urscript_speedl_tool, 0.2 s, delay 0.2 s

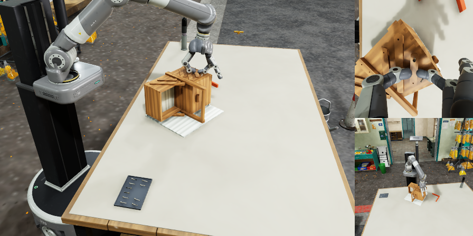R 91 671 1420, -13 99 -2, 99 13 11, 9, tips 0 -17 157, 30 113 166, 0 16 160, -30 113 166. Base. Camera 855, 0 55 84, 100 0 0

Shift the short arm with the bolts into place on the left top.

speedl(in_tool([0.000, 0.000, 0.000, 0.00, 0.00, 0.00]), a=5)
rq_move(246)
set_thumb([0.000, 0.000, 0.000])
set_index([0.000, 0.000, 0.000])
set_middle([0.000, 0.000, 0.000])
set_ring([0.000, 0.000, 0.000])
set_base([0.000, 0.000, 0.00])
